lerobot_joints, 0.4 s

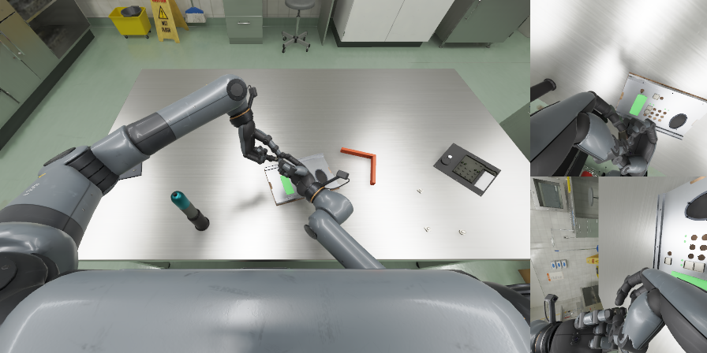R joints -17 30 -37 118 15 -3 136, 469 -40 152, 40 85 34, 74 -8 -66, 5, tips 17 31 108, 25 61 109, 6 44 72, -13 41 64. L joints 49 37 -50 98 98 -90 140, 471 -31 159, -40 -85 -34, 20 -44 87, 2, tips 16 -34 124, 25 -61 125, 6 -45 67, -13 -41 60. Torso joints 670. Base. Head 0 60. Camera 117 0 648, 50 0 -87, 0 -100 0
{"right_j1.pos": -17.1, "right_j2.pos": 30.1, "right_j3.pos": -37.5, "right_j4.pos": 118.4, "right_j5.pos": 15.0, "right_j6.pos": -3.5, "right_j7.pos": 135.6, "right_grip.pos": 5, "right_thumb_x.pos": 17.3, "right_thumb_y.pos": 31.4, "right_thumb_z.pos": 107.6, "right_index_x.pos": 25.3, "right_index_y.pos": 61.4, "right_index_z.pos": 109.3, "right_middle_x.pos": 5.6, "right_middle_y.pos": 43.8, "right_middle_z.pos": 71.8, "right_ring_x.pos": -13.2, "right_ring_y.pos": 40.6, "right_ring_z.pos": 63.7, "left_j1.pos": 49.1, "left_j2.pos": 37.5, "left_j3.pos": -50.4, "left_j4.pos": 98.0, "left_j5.pos": 97.6, "left_j6.pos": -89.7, "left_j7.pos": 139.5, "left_grip.pos": 2, "left_thumb_x.pos": 16.4, "left_thumb_y.pos": -33.7, "left_thumb_z.pos": 123.8, "left_index_x.pos": 24.7, "left_index_y.pos": -60.6, "left_index_z.pos": 124.6, "left_middle_x.pos": 5.6, "left_middle_y.pos": -44.6, "left_middle_z.pos": 66.7, "left_ring_x.pos": -13.4, "left_ring_y.pos": -41.5, "left_ring_z.pos": 59.7, "t1.pos": 670.5, "forward.pos": 0.0, "left.pos": 0.0, "turn_left.pos": 0.0, "pan.pos": -0.1, "tilt.pos": 59.9}

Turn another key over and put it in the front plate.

{"right_j1.pos": -18.4, "right_j2.pos": 34.2, "right_j3.pos": -36.8, "right_j4.pos": 118.5, "right_j5.pos": 16.9, "right_j6.pos": 0.0, "right_j7.pos": 136.2, "right_grip.pos": 5, "right_thumb_x.pos": 17.4, "right_thumb_y.pos": 31.5, "right_thumb_z.pos": 107.7, "right_index_x.pos": 25.8, "right_index_y.pos": 61.9, "right_index_z.pos": 109.3, "right_middle_x.pos": 5.6, "right_middle_y.pos": 43.8, "right_middle_z.pos": 73.8, "right_ring_x.pos": -13.2, "right_ring_y.pos": 40.6, "right_ring_z.pos": 65.8, "left_j1.pos": 49.2, "left_j2.pos": 38.1, "left_j3.pos": -50.3, "left_j4.pos": 98.1, "left_j5.pos": 97.0, "left_j6.pos": -89.8, "left_j7.pos": 137.8, "left_grip.pos": 0, "left_thumb_x.pos": 17.7, "left_thumb_y.pos": -39.8, "left_thumb_z.pos": 122.1, "left_index_x.pos": 24.7, "left_index_y.pos": -55.2, "left_index_z.pos": 123.0, "left_middle_x.pos": 5.6, "left_middle_y.pos": -44.6, "left_middle_z.pos": 66.6, "left_ring_x.pos": -13.2, "left_ring_y.pos": -41.5, "left_ring_z.pos": 59.7, "t1.pos": 670.5, "forward.pos": 0.0, "left.pos": 0.0, "turn_left.pos": 0.0, "pan.pos": -0.2, "tilt.pos": 59.9}
